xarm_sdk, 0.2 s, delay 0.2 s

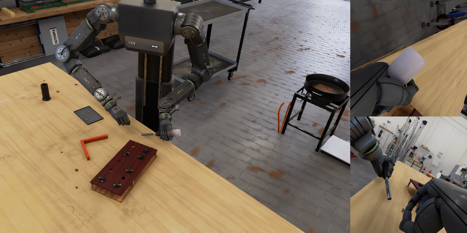R 300 -22 801, 5 48 -87, 59 69 42, 0, tips 15 33 90, 16 44 91, 6 37 58, -8 34 52, -18 34 47. L 362 193 820, 99 3 11, -9 -43 90, 0, tips 29 -55 85, 17 -31 59, 4 -29 59, -8 -26 55, -18 -25 53. Base. Camera 1541 431 1787, -81 -14 -57, -22 97 8
right.set_servo_cartesian([299.9, -22.1, 801.4, 154.4, -14.4, 146.2])
right.set_gripper_position(0)
right.move_thumb(15.2, 33.1, 89.6)
right.move_index(16.0, 43.6, 90.8)
right.move_middle(5.5, 36.7, 57.8)
right.move_ring(-8.3, 34.5, 51.5)
right.move_little(-18.1, 33.6, 46.6)
left.set_servo_cartesian([362.4, 193.1, 820.3, 82.9, -25.3, 94.7])
left.set_gripper_position(0)
left.move_thumb(28.8, -55.0, 85.3)
left.move_index(16.5, -30.6, 58.5)
left.move_middle(4.4, -29.1, 58.5)
left.move_ring(-7.5, -25.6, 55.4)
left.move_little(-17.9, -24.8, 53.1)
base.move(0.0, 0.0, 0.0)

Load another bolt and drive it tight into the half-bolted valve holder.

right.set_servo_cartesian([310.0, 2.3, 791.2, 159.9, -20.3, 125.7])
right.set_gripper_position(2)
right.move_thumb(15.2, 33.3, 89.2)
right.move_index(15.9, 43.3, 90.8)
right.move_middle(5.5, 36.7, 58.6)
right.move_ring(-8.4, 34.7, 52.3)
right.move_little(-18.0, 33.6, 46.6)
left.set_servo_cartesian([362.7, 189.6, 817.7, 83.2, -25.2, 94.6])
left.move_thumb(27.4, -59.2, 83.0)
left.move_index(18.1, -39.5, 46.5)
left.move_middle(3.7, -37.1, 48.5)
left.move_ring(-8.9, -35.5, 44.3)
left.move_little(-17.4, -33.2, 37.6)
base.move(0.1, -0.1, 0.0)
